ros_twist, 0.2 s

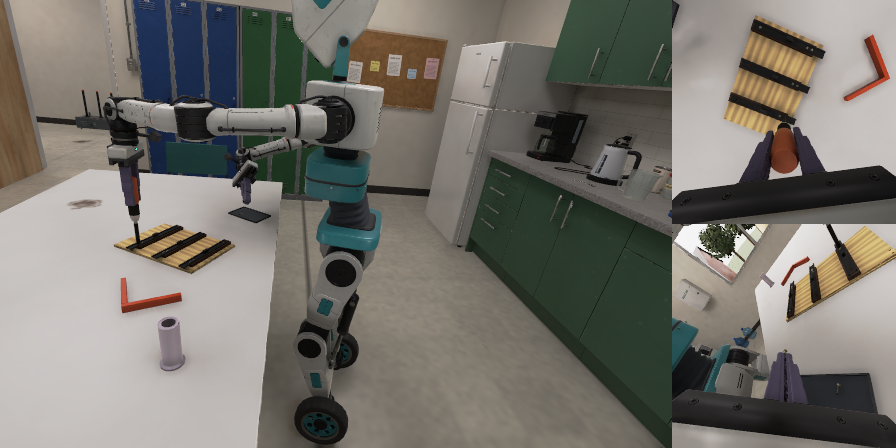R 402 -95 87, -39 80 -45, 61 -14 -78, 2. L 616 250 171, 1 0 -100, -31 95 0, 35. Base. Camera -106 1123 578, 11 -91 -40, -98 -16 11

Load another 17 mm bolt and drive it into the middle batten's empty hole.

right_twist: {linear: {x: 0.004, y: 0.026, z: 0.016}, angular: {x: 0.89, y: -0.98, z: 0.15}}
right_gripper: {position: 0.000}
left_twist: {linear: {x: 0.000, y: 0.000, z: 0.000}, angular: {x: 0.00, y: 0.00, z: 0.00}}
left_gripper: {position: 0.025}
cmd_vel: {linear: {x: 0.000, y: 0.000}, angular: {z: 0.00}}
